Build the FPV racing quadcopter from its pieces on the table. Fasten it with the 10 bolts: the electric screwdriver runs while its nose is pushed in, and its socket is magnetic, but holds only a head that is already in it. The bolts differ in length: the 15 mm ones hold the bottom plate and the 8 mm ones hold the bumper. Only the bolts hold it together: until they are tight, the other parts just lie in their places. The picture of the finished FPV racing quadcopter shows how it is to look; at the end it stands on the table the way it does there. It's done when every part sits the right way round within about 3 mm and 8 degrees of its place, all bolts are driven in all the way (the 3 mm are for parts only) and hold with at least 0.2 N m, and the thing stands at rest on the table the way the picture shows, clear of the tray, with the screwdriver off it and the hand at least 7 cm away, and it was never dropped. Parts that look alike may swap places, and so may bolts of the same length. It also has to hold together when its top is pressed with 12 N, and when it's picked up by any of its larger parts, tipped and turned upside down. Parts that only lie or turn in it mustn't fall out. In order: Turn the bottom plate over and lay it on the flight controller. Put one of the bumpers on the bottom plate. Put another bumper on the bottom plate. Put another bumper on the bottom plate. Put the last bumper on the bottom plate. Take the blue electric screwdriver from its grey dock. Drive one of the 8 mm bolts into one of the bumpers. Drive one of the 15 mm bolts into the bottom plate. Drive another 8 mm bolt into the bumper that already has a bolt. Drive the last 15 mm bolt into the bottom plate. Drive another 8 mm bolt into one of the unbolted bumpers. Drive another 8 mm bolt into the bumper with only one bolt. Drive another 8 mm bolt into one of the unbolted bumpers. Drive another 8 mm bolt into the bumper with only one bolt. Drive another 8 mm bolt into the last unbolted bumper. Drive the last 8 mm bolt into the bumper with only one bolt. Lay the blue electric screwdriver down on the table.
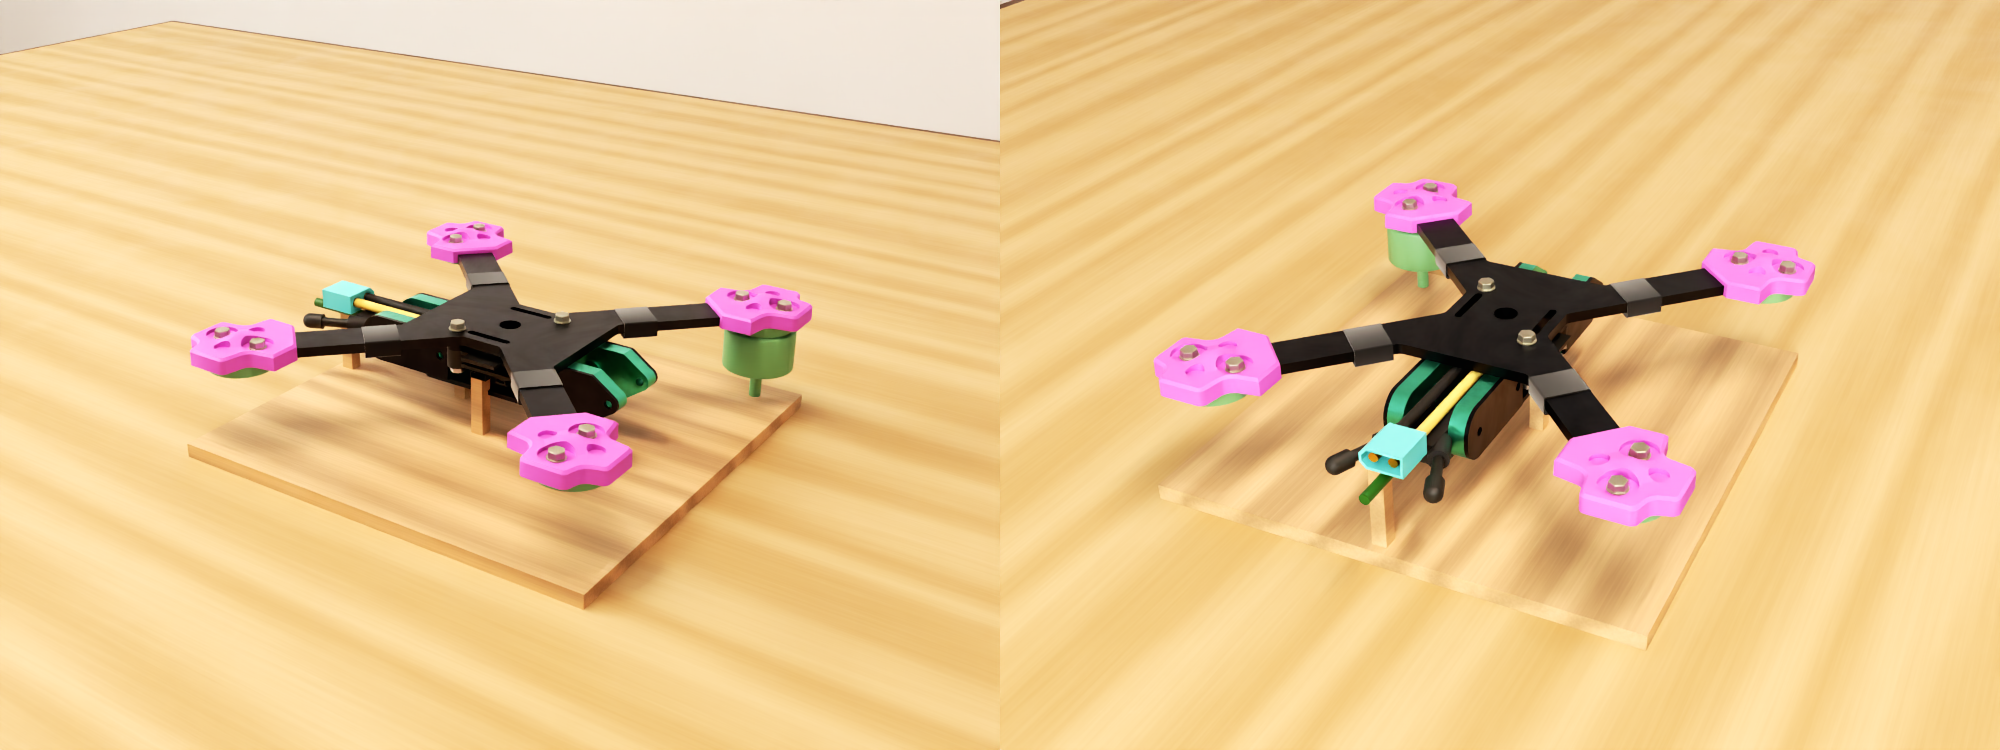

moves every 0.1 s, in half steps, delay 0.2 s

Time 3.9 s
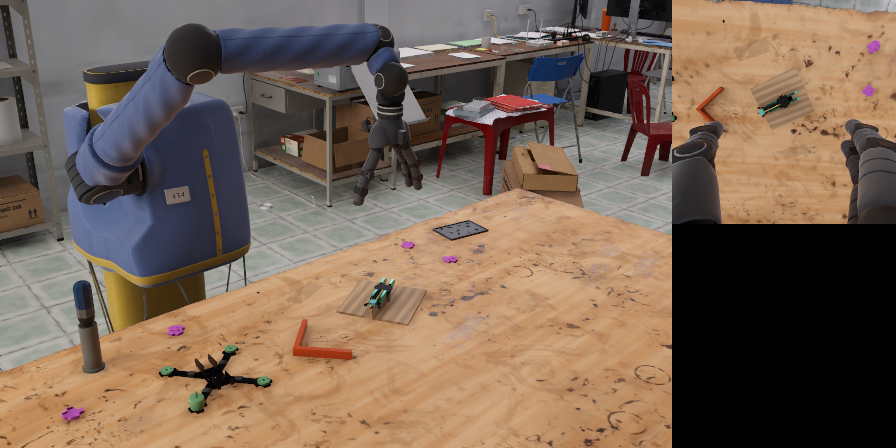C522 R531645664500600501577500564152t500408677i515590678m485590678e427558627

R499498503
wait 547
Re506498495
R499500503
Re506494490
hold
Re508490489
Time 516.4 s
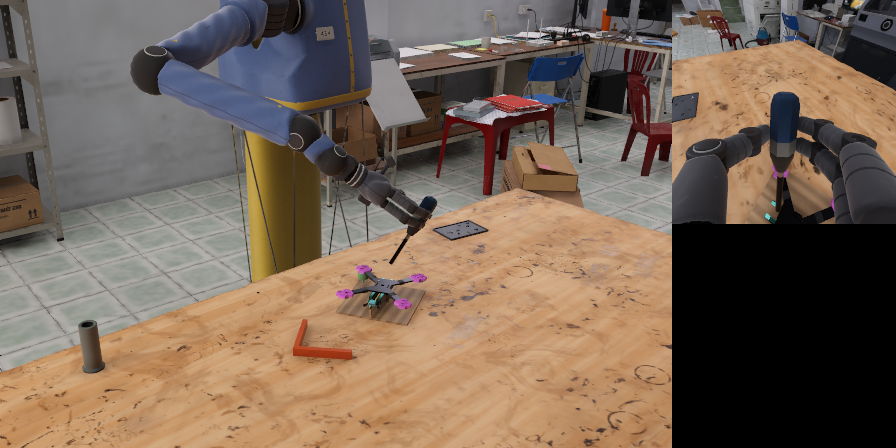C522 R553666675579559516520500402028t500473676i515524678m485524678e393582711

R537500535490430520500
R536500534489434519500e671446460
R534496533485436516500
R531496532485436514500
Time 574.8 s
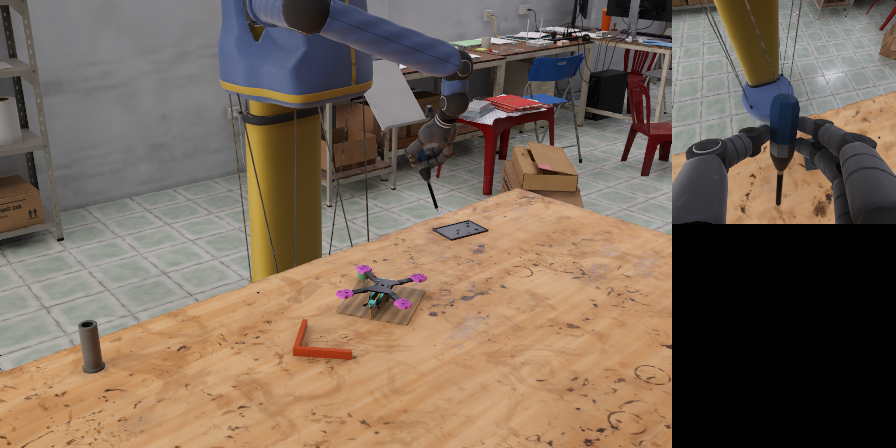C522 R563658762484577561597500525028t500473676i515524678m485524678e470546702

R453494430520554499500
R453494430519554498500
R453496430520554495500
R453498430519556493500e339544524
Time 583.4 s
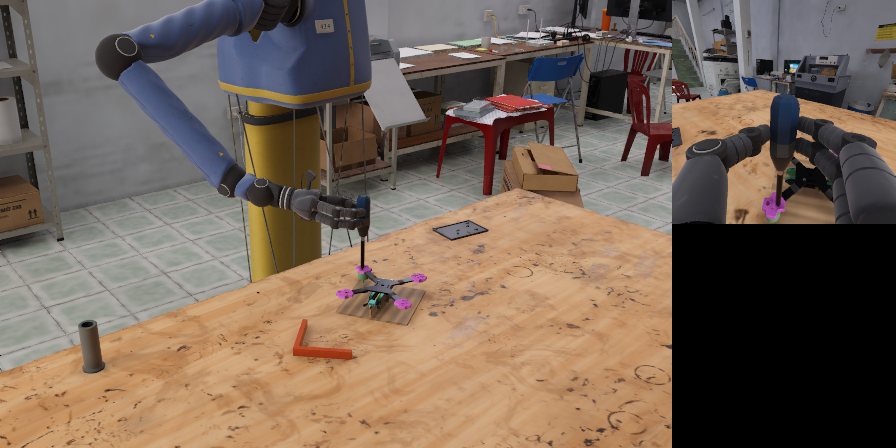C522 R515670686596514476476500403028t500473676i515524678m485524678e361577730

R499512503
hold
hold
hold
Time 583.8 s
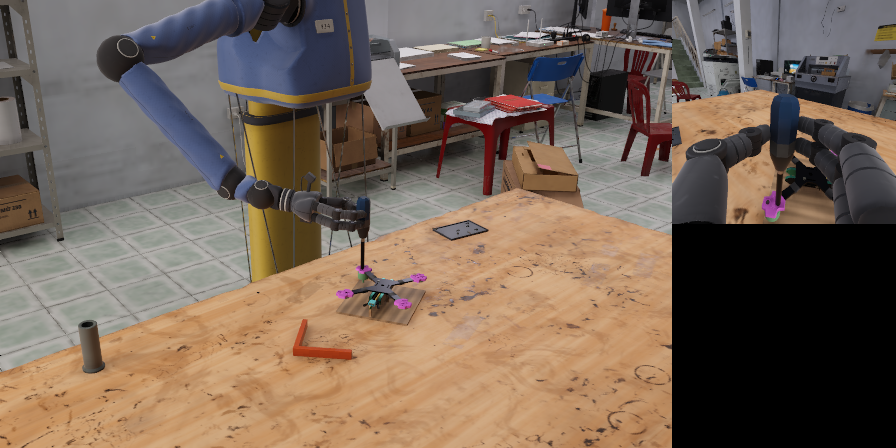C522 R515671686596513476476500403028t500473676i515524678m485524678e362578730

hold
hold
R500506504
hold
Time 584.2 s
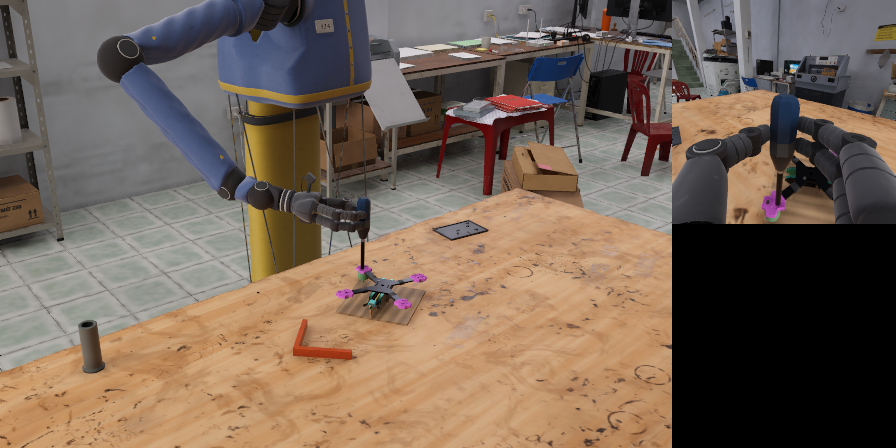C522 R515672686596513476476500403028t500473676i515524678m485524678e362578729

hold
R497504504
hold
hold
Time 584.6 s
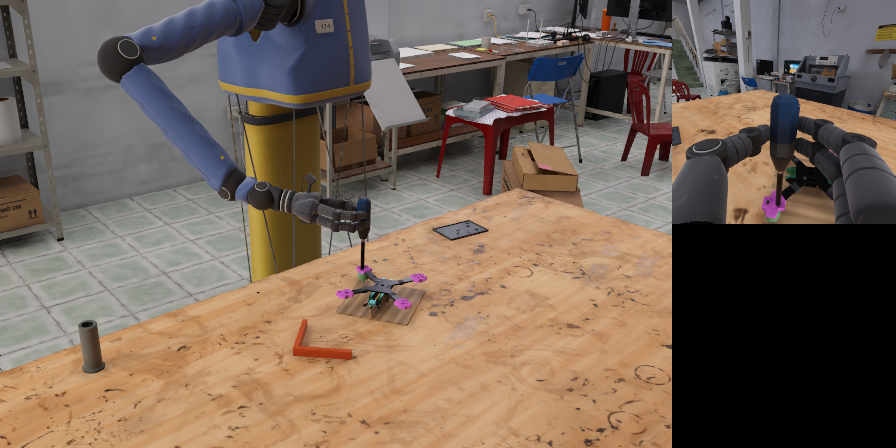C522 R515672686596513476476500403028t500473676i515524678m485524678e362578729

hold
hold
hold
R500506504
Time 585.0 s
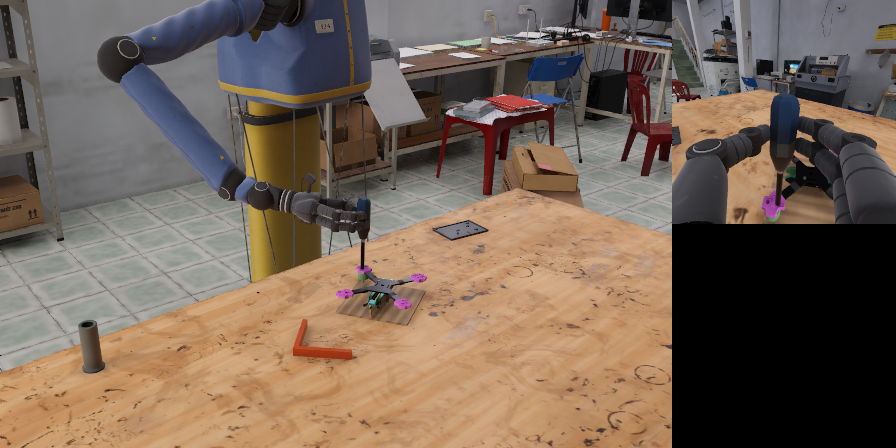C522 R515672685596513476476500403028t500473676i515524678m485524678e362578729

hold
hold
R497504504
hold
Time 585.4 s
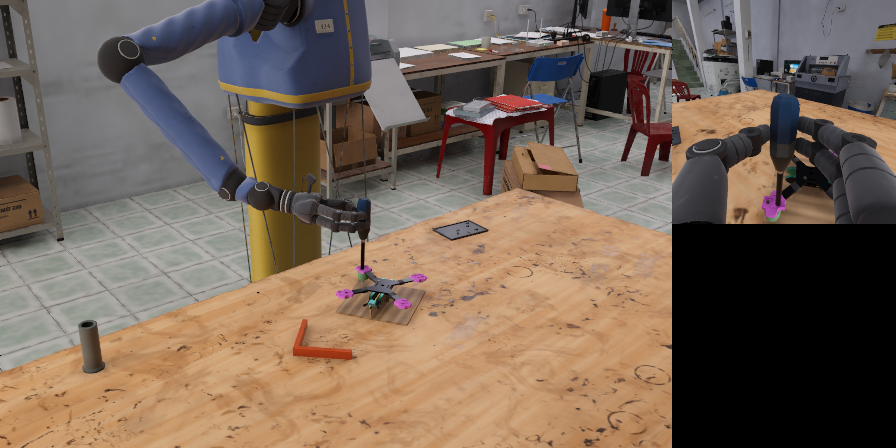C522 R515672686596513476476500403028t500473676i515524678m485524678e362579729

hold
hold
hold
R498506505
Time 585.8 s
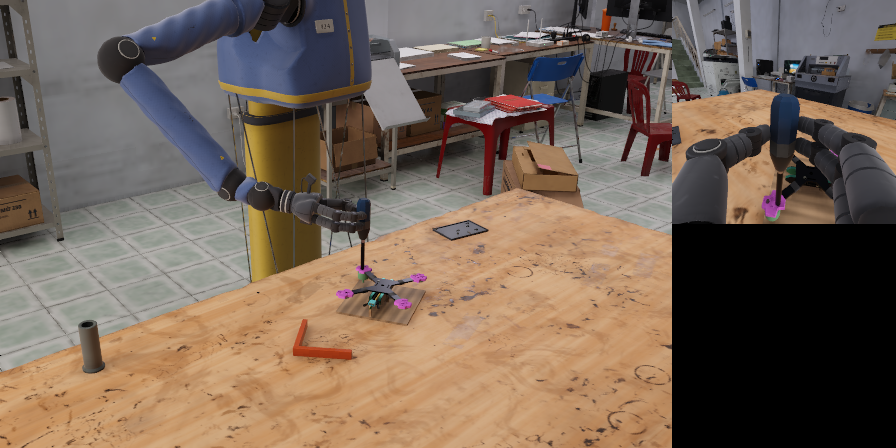C522 R515672685596513476476500403028t500473676i515524678m485524678e362579729

hold
hold
R499504503
hold
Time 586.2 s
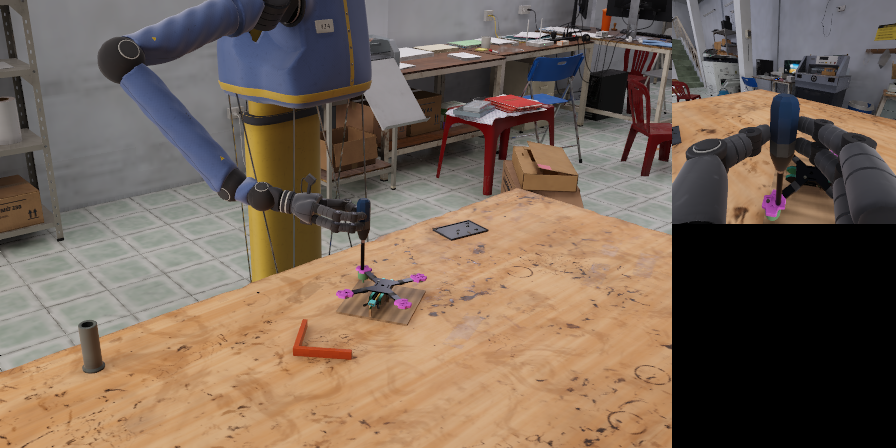C522 R515672686596513476476500403028t500473676i515524678m485524678e362579729

hold
Rt500520493i500478491m500479492
Rt500522492i500480492
Rm500481493
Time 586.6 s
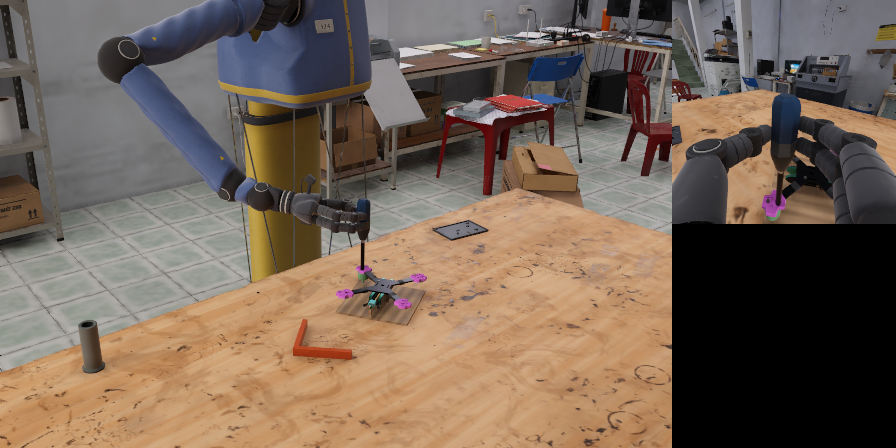C522 R515672686596513477476500403028t500474676i515524678m485524678e362579729

hold
hold
hold
hold
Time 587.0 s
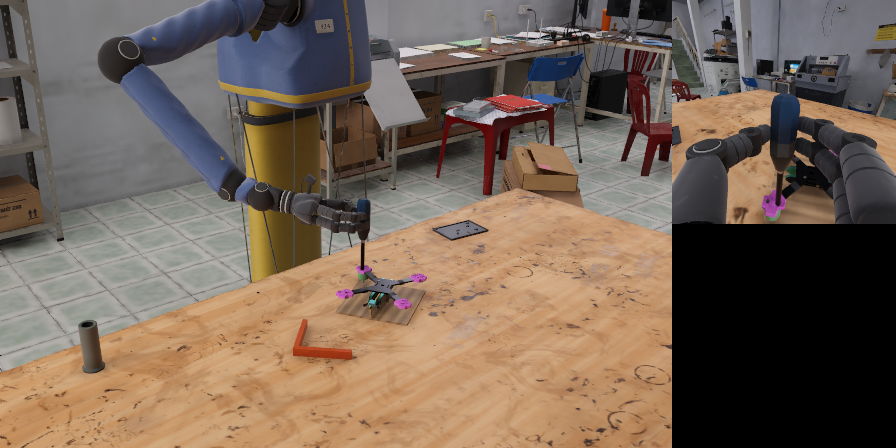C522 R515672686596513476476500403028t500474676i515524678m485524678e362579729

R502502504500500504500
R509498500502500508500
R520494499503500516500
R533492495506500526500
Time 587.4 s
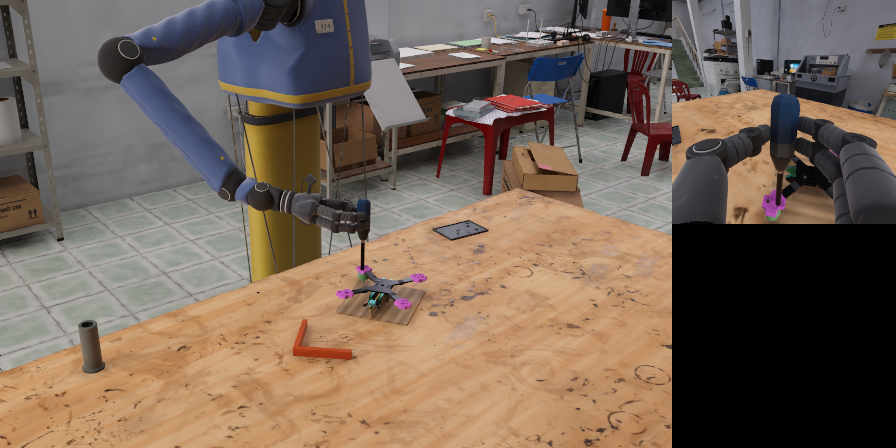C522 R515672685596515476476500403028t500474676i515524678m485524678e362578729

R543494493508500531500
R548498494508500536500
R548500493509500538500m500482494
R545500492508500536500
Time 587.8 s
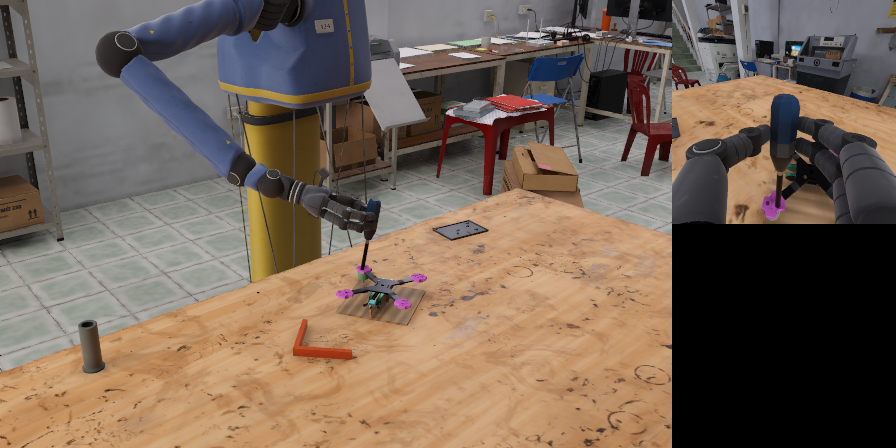C522 R523672684592533478476501403028t500473676i515524678m485524677e363574728

R540496492508500531500
R532490493505500524500
R527478496502500514500
R521466499501500506500
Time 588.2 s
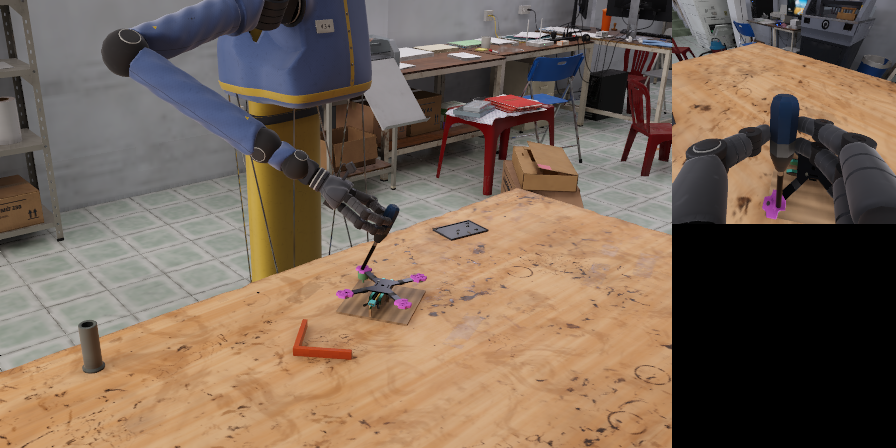C522 R532673681580556480476501403028t500473676i515524678m485524678e369573724

R516466501
R510476502
hold
hold
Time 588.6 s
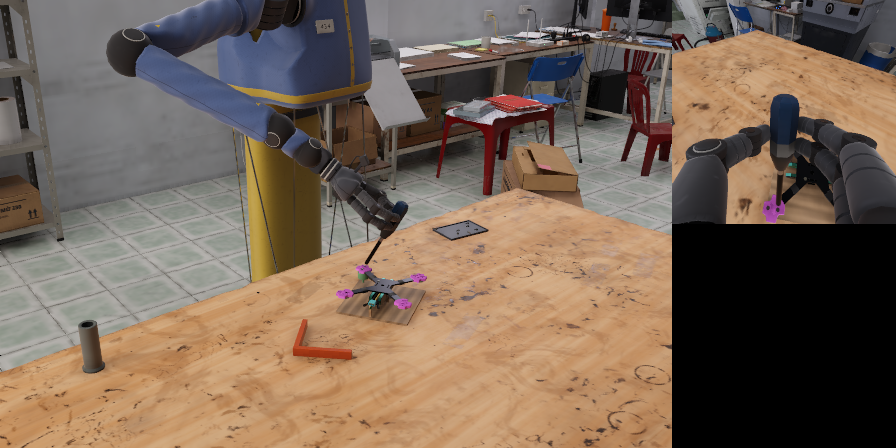C522 R535668681579559480476500403028t500473676i515524678m485524678e371572722

hold
hold
hold
hold
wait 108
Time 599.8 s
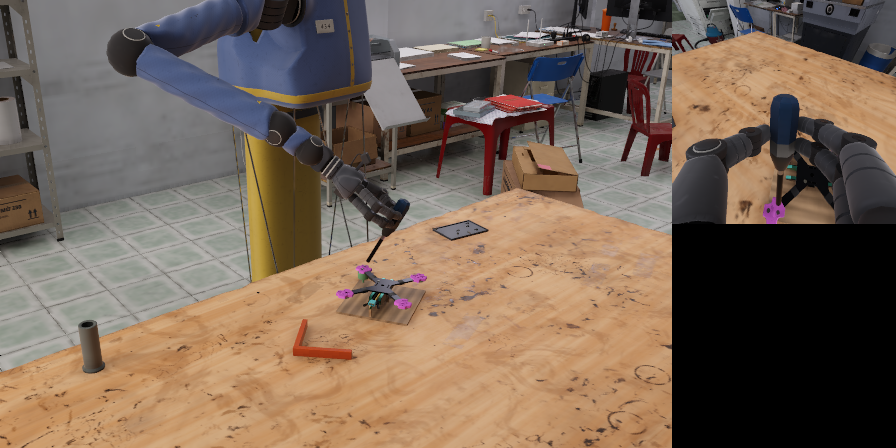C522 R536668681579559481476501403028t500473676i515524678m485524678e371572722

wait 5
R500492504
R500482504
R504472509t500524491
R513472523
R524478535502496504500
R528486540503490510500e525494483
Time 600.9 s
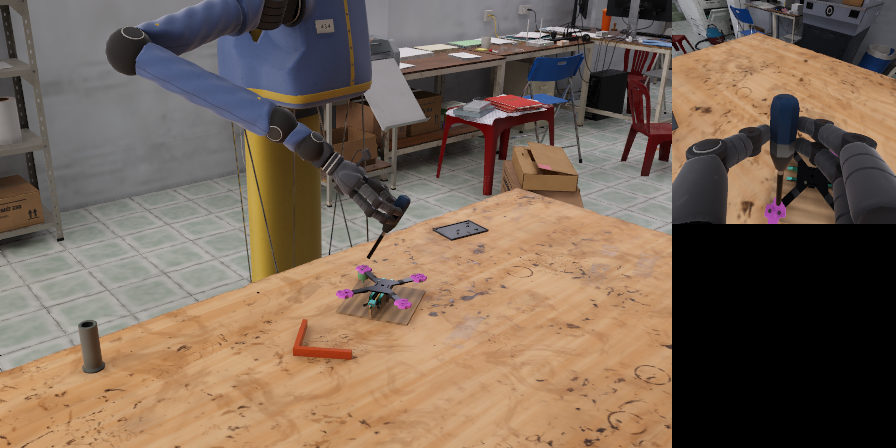C522 R537665683579559481476501403028t500473676i515524678m485524678e370571722

R533490546502482519500
R541494558503476525500
R550498571504470531500
R557502581503468534500
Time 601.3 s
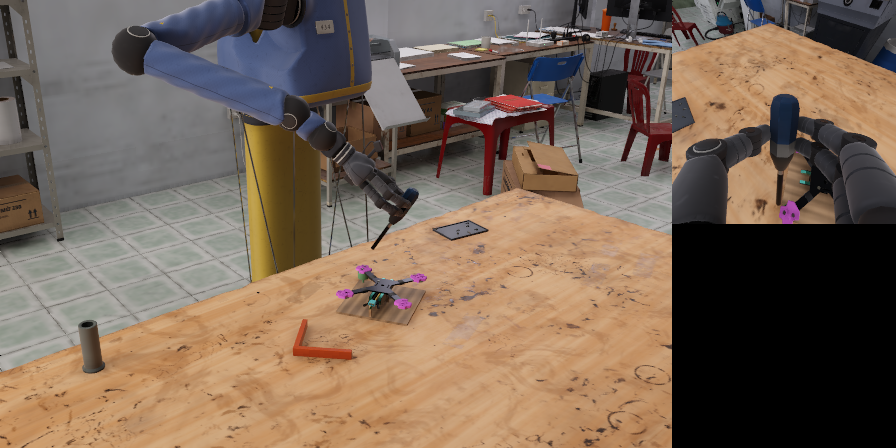C522 R544664692573568491487500401028t500473676i515524678m485524678e378571718

R560506587500466538500e623498447
R555512587497464539500
R552516581494464538500
R551526578494464538500e654492461
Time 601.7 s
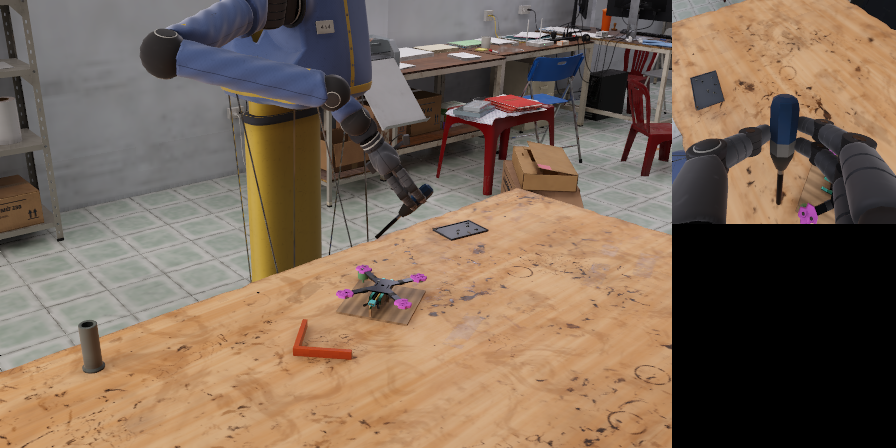C522 R556667711551585508514500401028t500473676i515524678m485524678e402571707

R548538572491466537500
R545552565489466537500
R539568559486464536500e670506489
R534576548483464535500
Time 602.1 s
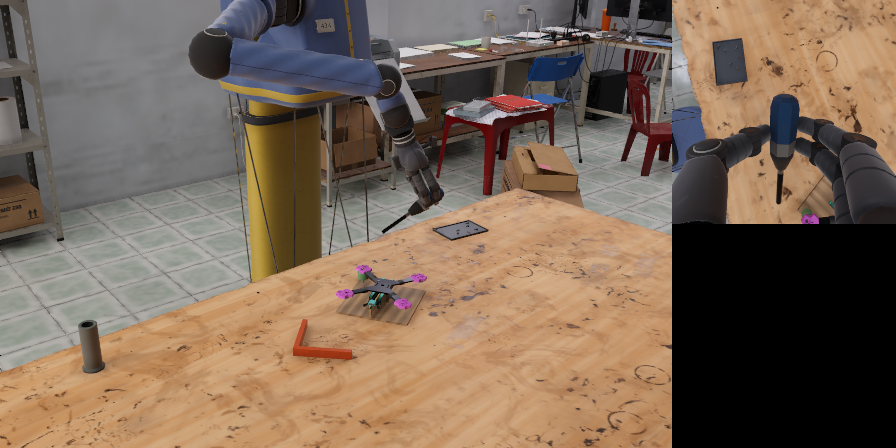C522 R564676724529595512535501406028t500473676i515523677m485524678e434570701

R529584542481466534500
R525584537480466532500e655520523
R519580535480468527500
R515568526480474523500e620516529
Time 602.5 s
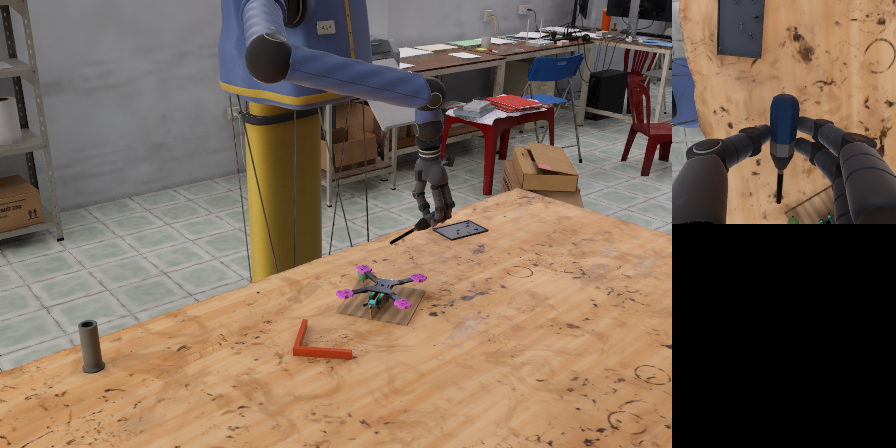C522 R570696733501600503560501420028t500473676i515523677m485524678e467573702

R510560520484480517500e602504527
R508540512488486512500i500482493e578490520
R504528509493490508500
R502526508
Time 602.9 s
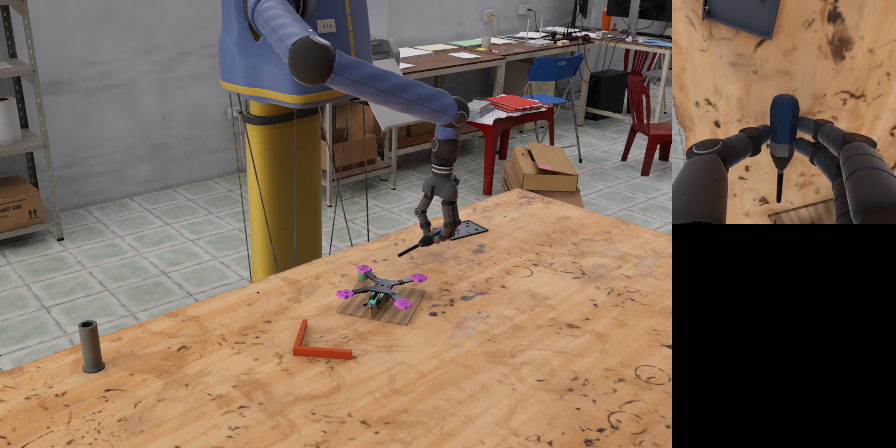C522 R572708736491599493570501429028t500473676i515524677m485524678e488574707

R503518505
R500510504
hold
R501494502497500499500
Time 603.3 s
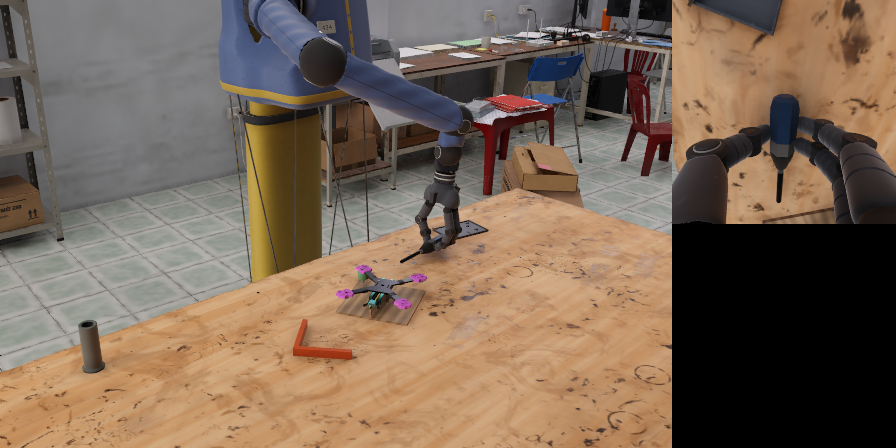C522 R572712736490599492571502429028t500473676i515524677m485524678e492576709

Re505496502
hold
hold
hold
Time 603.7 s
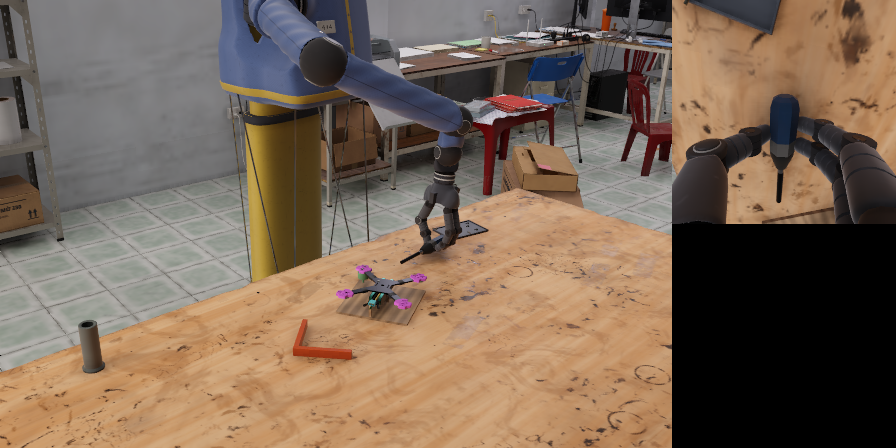C522 R573712736490599491571501429028t500473676i515524677m485524678e492576709

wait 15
R500496504
R500502504496500500500i500482494
R500506504491500500500
R499508503
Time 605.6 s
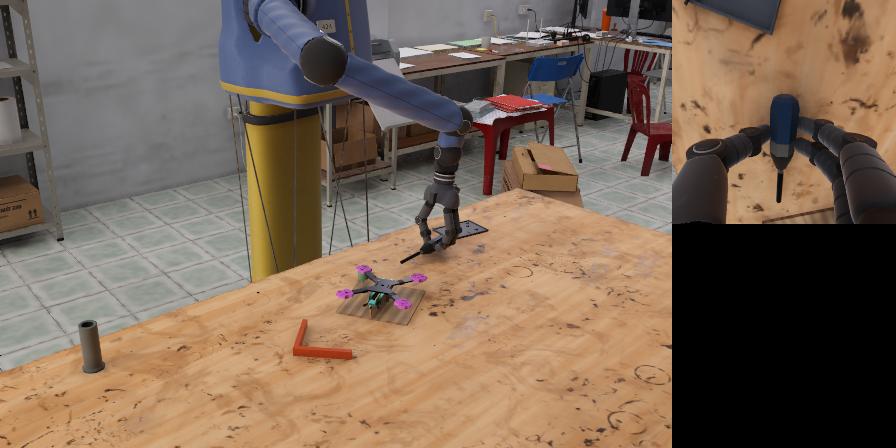C522 R573712736490599491571501429028t500473676i515524677m485524678e492576709

R499506503496500500500
R498504501
R499502503
R499504503
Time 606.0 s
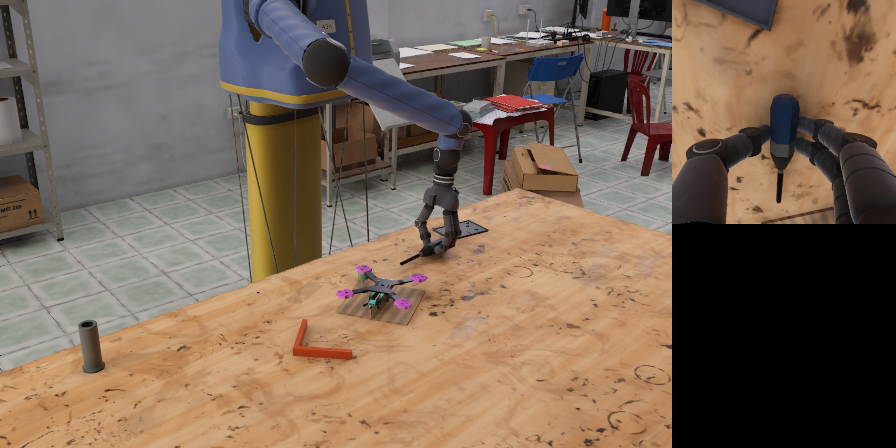C522 R572714736490599487571498430028t500474676i515524678m485524678e494577710

R499504503
R499494503
hold
R501496502
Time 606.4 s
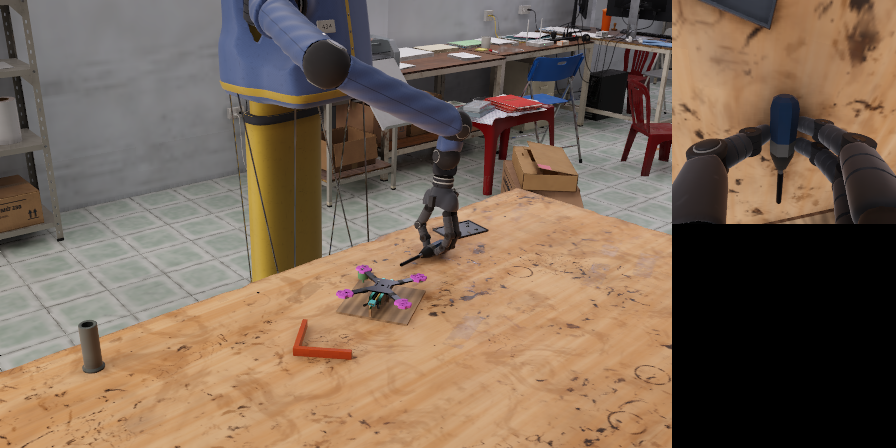C522 R572715736490599487571497430028t500474676i515524677m485524678e494578710

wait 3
R499498503t500520493i500484495m500484495
Rt500509497i500493498m500493498
Rt500499500i500501500m500501500
Rt500498500i500502500m500502500
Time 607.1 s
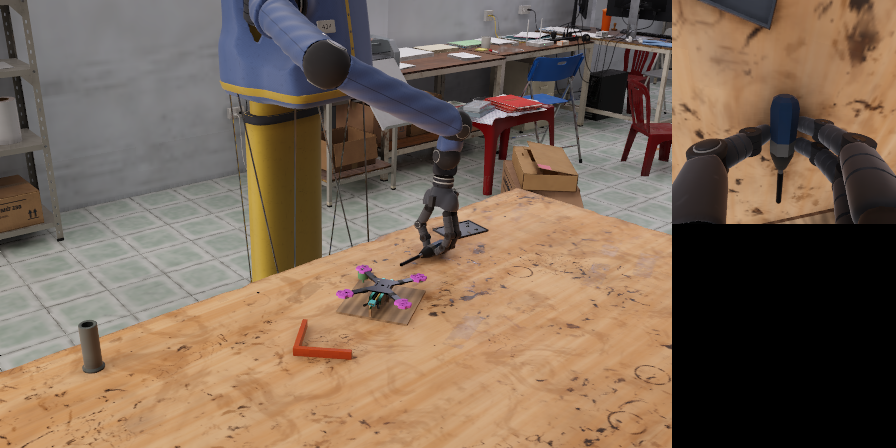C522 R572715736490599487571497430028t500473676i515524678m485524678e494578710

Rt500497500i500503500m500503500
Rt500497500i500504500m500504500
Rt500494500i500507500m500507500
Rt500496500
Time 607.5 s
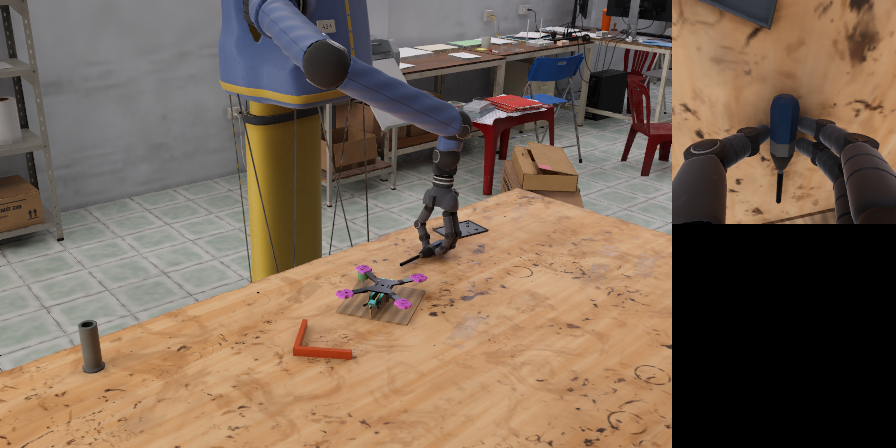C522 R572715736490599487571497430034t500470677i515527678m485527678e494578710

R501496502
Rt500499500
hold
R497500499505500497500
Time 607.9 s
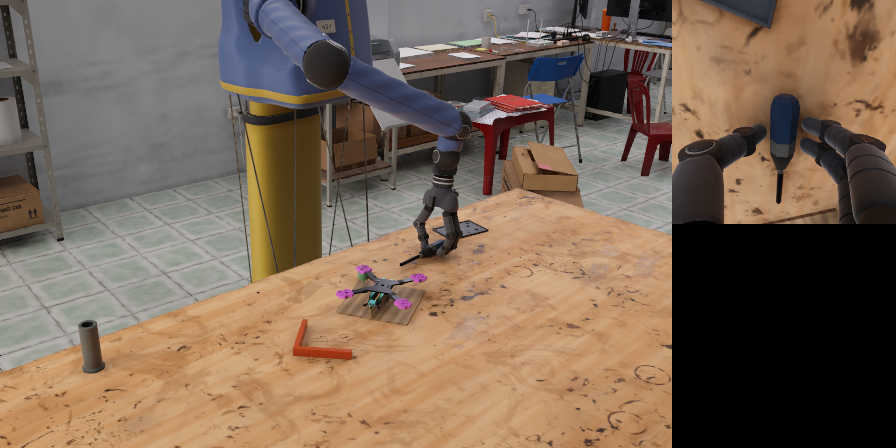C522 R572715736490599487571498430045t500466677i515533678m485533678e494578710

R495502498510500493500
R491502495514500491500
R491500495515500490500
R492500493514500491500
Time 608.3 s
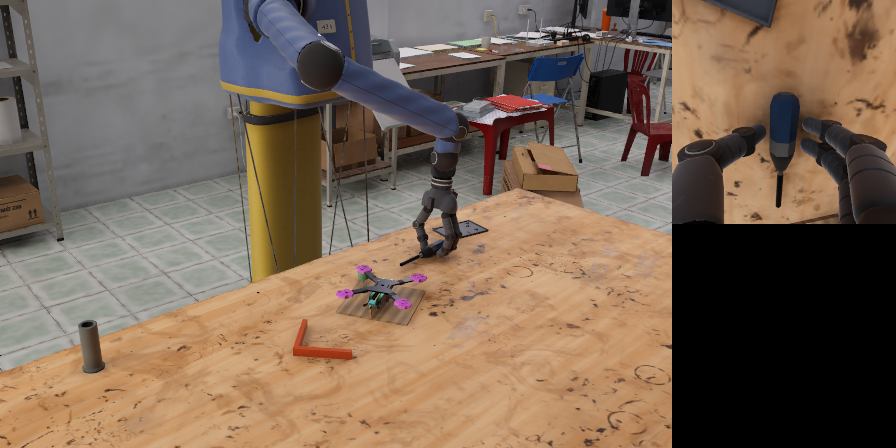C522 R571716735495600494571500429046t500465677i515533678m485533678e487579708

R495498494510500493500
R499496498506500495500
hold
hold
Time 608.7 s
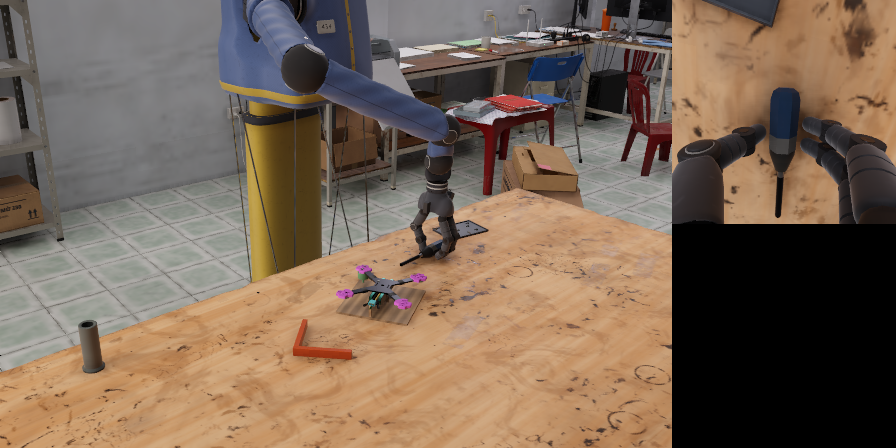C522 R571716734499600501571501429046t500465677i515533678m485533678e479580706

R500498504t500502500i500498500m500497500
Rt500505500i500495500m500495500
Rm500495500
Rt500505500i500495500m500495500
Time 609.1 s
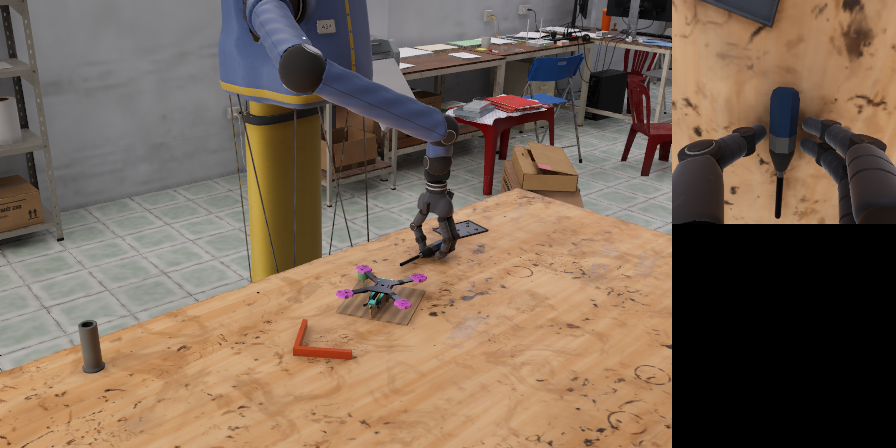C522 R571716734499600501571501429041t500467677i515531678m485531678e479580706

Rt500505500i500495500m500495500
Rt500505500i500496500m500495500
Rt500499500i500496500m500495500
Rt500503499i500498499m500498499
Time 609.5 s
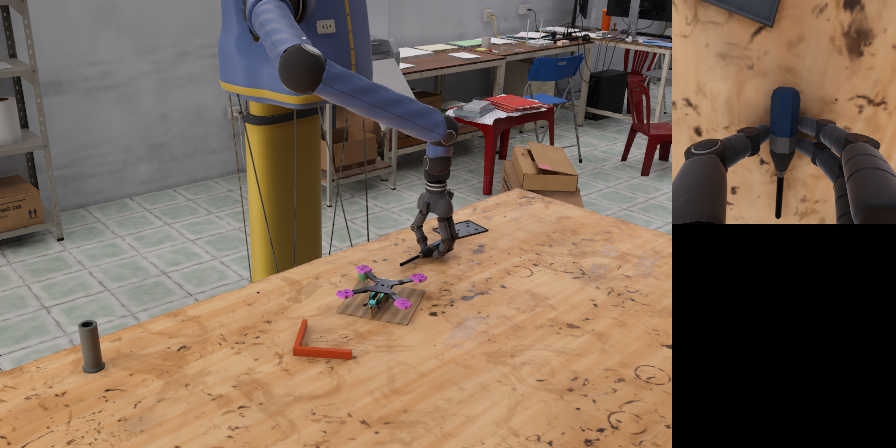C522 R570716734499600501571501429032t500471677i515526678m485526679e479580706

Rt500513496i500492498m500491497
Rt500523492i500486495m500485495
Rt500525490i500483494m500482494
Ri500482494m500482493
Rm500480493
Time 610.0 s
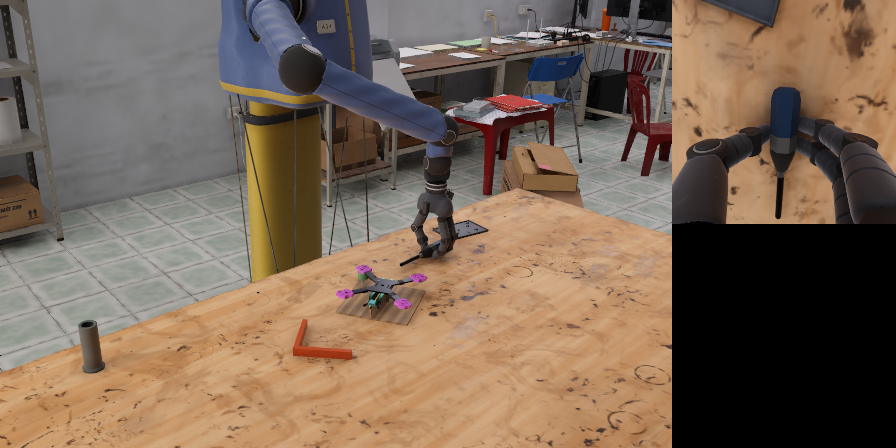C522 R570716734499600501571501429028t500474676i515525678m485525678e479580706

Ri500481494
hold
hold
Rm500481493
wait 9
R501494502
R501482502i500481493
R500468504
R499454507502500499500e493474495
R500444509505500496500
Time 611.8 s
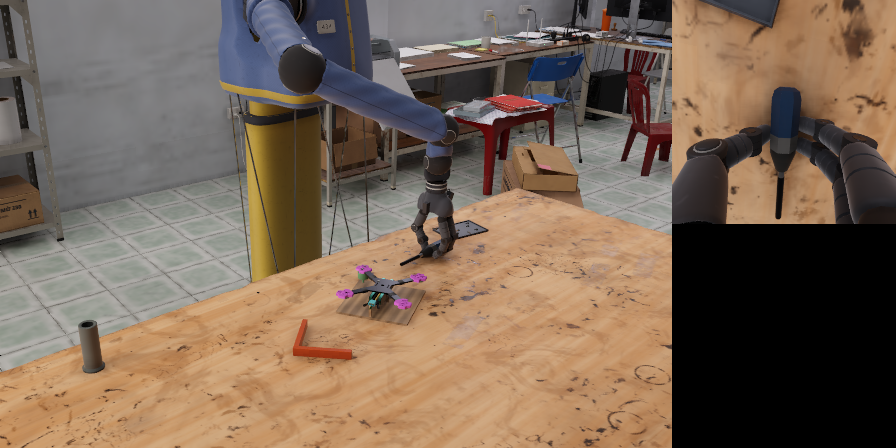C522 R571714734499600501571501429028t500474676i515525678m485525678e478579705

R502446508511500490500
R498450510520500482500
R500438513532500469500
R498424519539500461500e355506485
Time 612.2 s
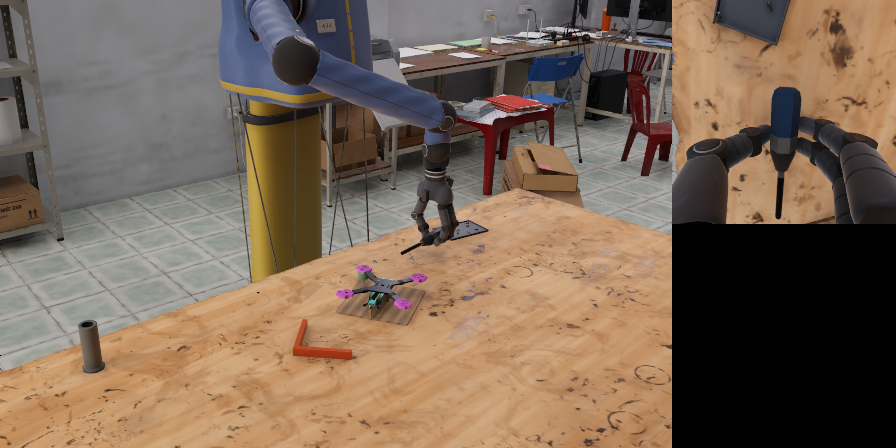C522 R571705736505600506571501430028t500474676i515525678m485525678e469574703

R498416528547500455500
R500416538552502451500
R505426556554502447500t500523491e359546517
R511440574554500445500
